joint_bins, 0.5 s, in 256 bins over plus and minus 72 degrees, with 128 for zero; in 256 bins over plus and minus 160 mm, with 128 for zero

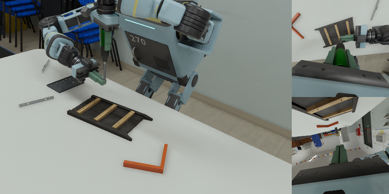R joints 99 34 -85 106 -46 21 -66, 472 69 906, -1 98 -20, -100 -1 0, 2. L joints 143 25 -85 97 111 -101 55, 471 81 1060, 1 0 -100, -34 -94 0, 31. Torso joints 347. Base. Camera 1222 830 1461, -70 -51 -50, -62 78 8

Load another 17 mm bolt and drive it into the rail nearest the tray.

128 128 128 128 128 128 128 0 128 128 128 128 128 128 128 0 128 128 128 128
